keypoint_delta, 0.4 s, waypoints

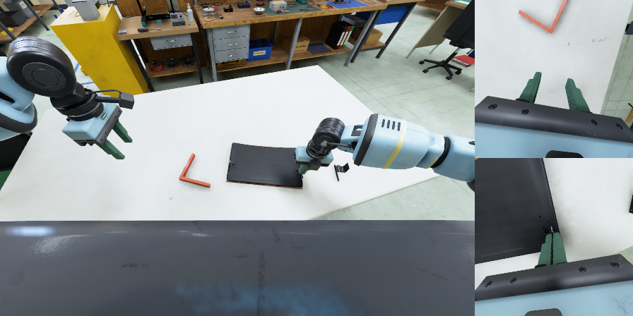R 256 541 306, -1 100 0, 99 1 -11, 1. L -312 340 265, 1 100 0, 1 0 -100, 46. Base. Head 0 56. Camera 1361, 0 83 56, 100 0 0

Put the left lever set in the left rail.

R503508512503499499494500500 B500500500
